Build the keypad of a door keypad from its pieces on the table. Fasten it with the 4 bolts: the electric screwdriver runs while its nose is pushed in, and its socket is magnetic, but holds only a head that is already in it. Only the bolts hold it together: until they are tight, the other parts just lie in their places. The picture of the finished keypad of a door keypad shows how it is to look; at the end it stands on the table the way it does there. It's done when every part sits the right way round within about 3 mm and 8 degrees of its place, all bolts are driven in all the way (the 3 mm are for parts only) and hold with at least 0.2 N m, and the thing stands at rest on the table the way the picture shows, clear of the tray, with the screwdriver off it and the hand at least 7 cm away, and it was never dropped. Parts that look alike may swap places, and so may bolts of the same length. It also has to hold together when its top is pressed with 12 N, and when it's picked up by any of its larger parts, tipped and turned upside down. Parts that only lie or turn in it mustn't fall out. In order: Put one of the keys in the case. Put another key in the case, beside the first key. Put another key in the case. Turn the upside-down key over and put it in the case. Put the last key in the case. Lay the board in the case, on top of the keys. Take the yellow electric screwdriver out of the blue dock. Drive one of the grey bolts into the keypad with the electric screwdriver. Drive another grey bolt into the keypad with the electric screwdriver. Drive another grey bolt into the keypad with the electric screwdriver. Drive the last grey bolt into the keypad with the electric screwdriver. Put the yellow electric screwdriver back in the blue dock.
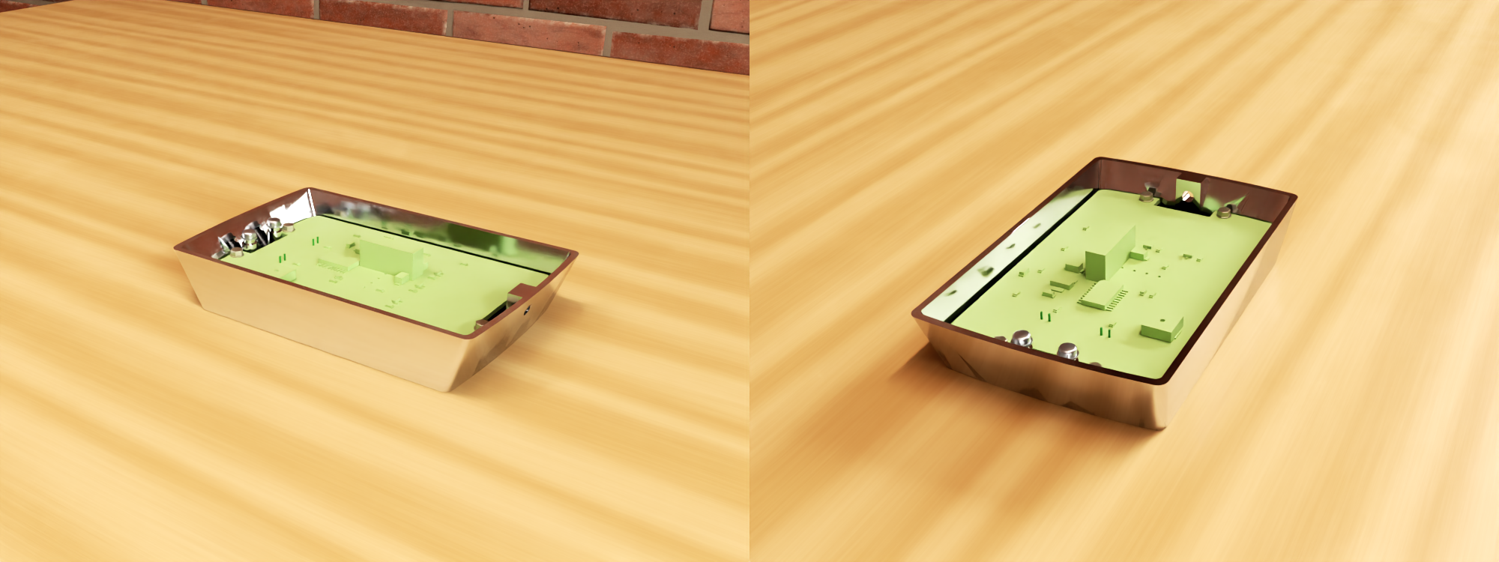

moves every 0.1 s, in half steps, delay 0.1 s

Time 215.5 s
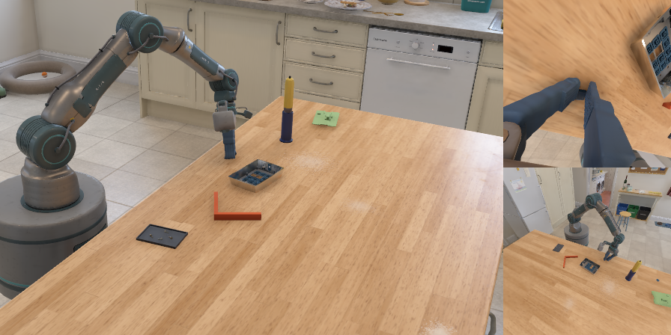C526 R490729728511593466490467406014e424616698

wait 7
R498500496
hold
R499498497
hold
R499496497
R497494498
R498488499
R497482501
R500484500500500496500
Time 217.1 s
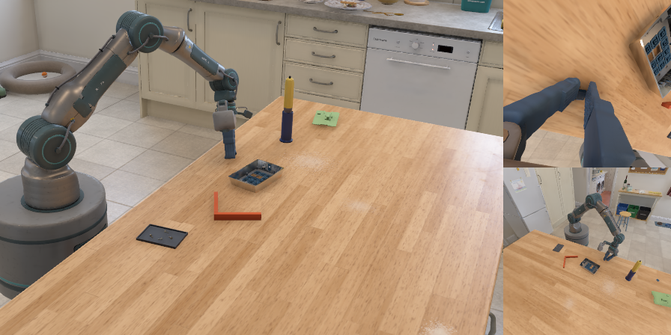C526 R490729728511593466490467406014e424616697

R501488498501500491500
R506492494499500483500
R511490493498500473500
R512488491498500466500
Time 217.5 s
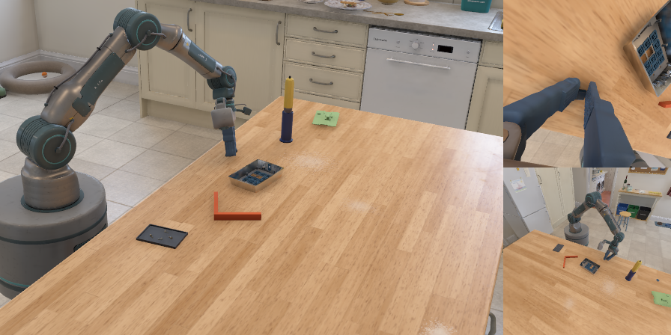C526 R491726728517592466488468406014e422614697

R512488491497500463500
R514490490498500461500
R514490490498500461500
R514490490498498461500
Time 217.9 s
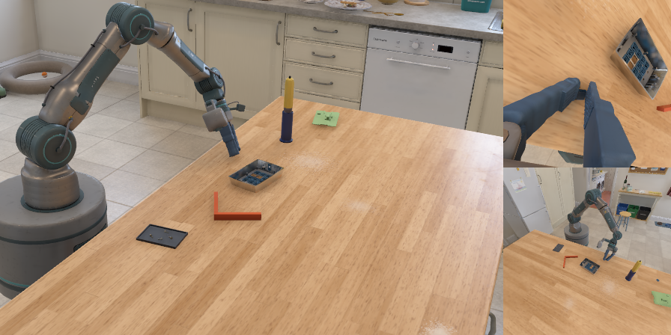C526 R495725726540585465480471407014e417610697

R514490490497498460500
R512492491497500460500
R512492491497500460500
R512492491498500461500
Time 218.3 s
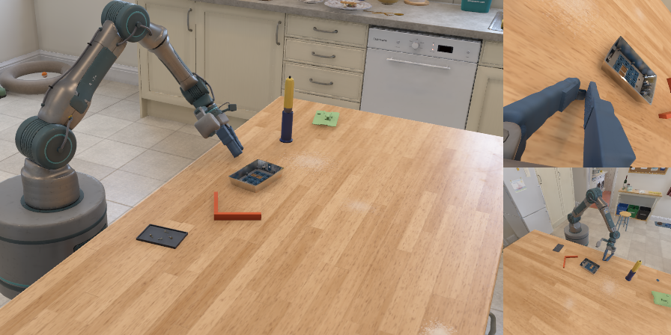C526 R498724724561570464473476407014e414609699

R511492490498500461500
R512492489497500460500
R511492490497500460500
R510496492497500463500
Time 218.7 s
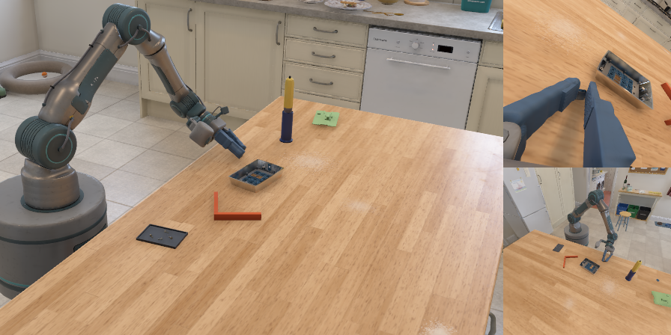C526 R501722722578550463467483407014e414613703

R507498493498498468500
R504502493498498477500
R502504497498500487500
R499506497500500493500
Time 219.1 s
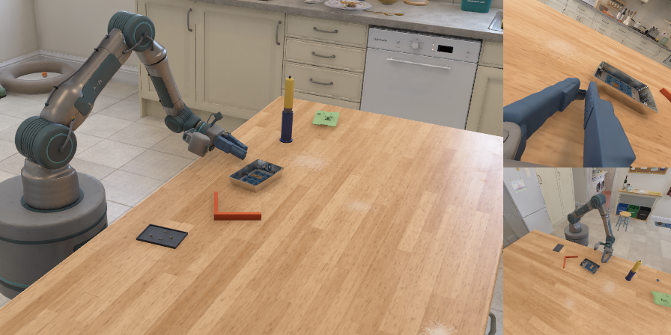C526 R503723721588532464465490407014e416619708

R498506499499500497500
hold
hold
hold
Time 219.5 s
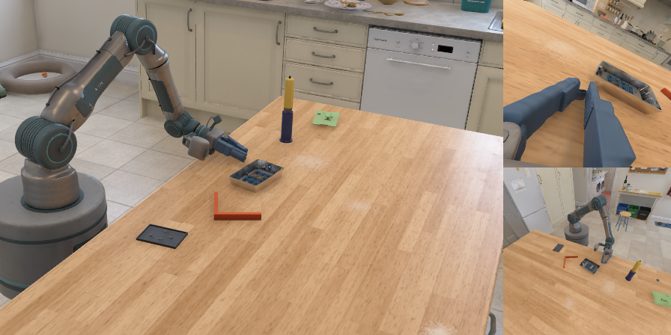C526 R503724721588529463465490407014e417622710

hold
R478496498
R451496500500500500512
R428494502
R421496505
